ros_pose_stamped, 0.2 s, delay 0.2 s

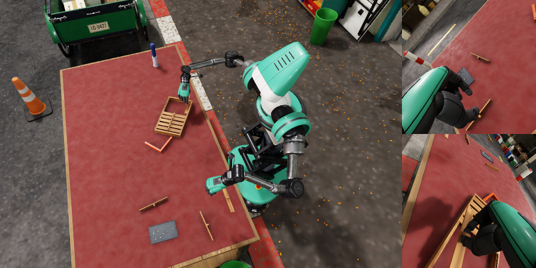R 476 -370 104, 3 6 -100, 41 91 6, 0, tips 15 37 124, 16 55 126, 7 44 65, -10 42 57, -22 41 52. L 541 350 262, 0 -1 -100, -96 26 0, 14, tips 15 -26 124, 15 -67 126, 6 -43 75, -10 -40 66, -21 -39 59. Base. Camera 752 881 1579, -16 -54 -83, -95 31 -2
right_pose: {position: {x: 0.4760, y: -0.3700, z: 0.1038}, orientation: {x: 0.213, y: 0.977, z: 0.031, w: 0.006}}
right_gripper: {position: 0.0000}
right_thumb: {thumb_x: 0.0146, thumb_y: 0.0371, thumb_z: 0.1240}
right_index: {index_x: 0.0160, index_y: 0.0555, index_z: 0.1261}
right_middle: {middle_x: 0.0065, middle_y: 0.0441, middle_z: 0.0646}
right_ring: {ring_x: -0.0096, ring_y: 0.0418, ring_z: 0.0575}
right_little: {little_x: -0.0215, little_y: 0.0411, little_z: 0.0523}
left_pose: {position: {x: 0.5413, y: 0.3501, z: 0.2616}, orientation: {x: 0.607, y: -0.795, z: 0.004, w: 0.002}}
left_gripper: {position: 0.0142}
left_thumb: {thumb_x: 0.0153, thumb_y: -0.0260, thumb_z: 0.1239}
left_index: {index_x: 0.0153, index_y: -0.0670, index_z: 0.1256}
left_middle: {middle_x: 0.0065, middle_y: -0.0434, middle_z: 0.0745}
left_ring: {ring_x: -0.0099, ring_y: -0.0399, ring_z: 0.0661}
left_little: {little_x: -0.0210, little_y: -0.0388, little_z: 0.0592}
base: {forward: 0.0000, left: 0.0000, turn_left: 0.000}

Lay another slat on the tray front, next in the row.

right_pose: {position: {x: 0.4907, y: -0.3719, z: 0.1028}, orientation: {x: 0.348, y: 0.937, z: 0.031, w: 0.013}}
right_thumb: {thumb_x: 0.0159, thumb_y: 0.0454, thumb_z: 0.1221}
right_index: {index_x: 0.0175, index_y: 0.0479, index_z: 0.1232}
right_middle: {middle_x: 0.0065, middle_y: 0.0441, middle_z: 0.0645}
right_ring: {ring_x: -0.0098, ring_y: 0.0413, ring_z: 0.0578}
right_little: {little_x: -0.0213, little_y: 0.0411, little_z: 0.0522}
left_thumb: {thumb_x: 0.0154, thumb_y: -0.0258, thumb_z: 0.1239}
left_index: {index_x: 0.0155, index_y: -0.0668, index_z: 0.1250}
left_middle: {middle_x: 0.0065, middle_y: -0.0433, middle_z: 0.0745}
left_ring: {ring_x: -0.0099, ring_y: -0.0400, ring_z: 0.0656}
left_little: {little_x: -0.0209, little_y: -0.0387, little_z: 0.0592}
base: {forward: 0.0000, left: 0.0002, turn_left: 0.000}
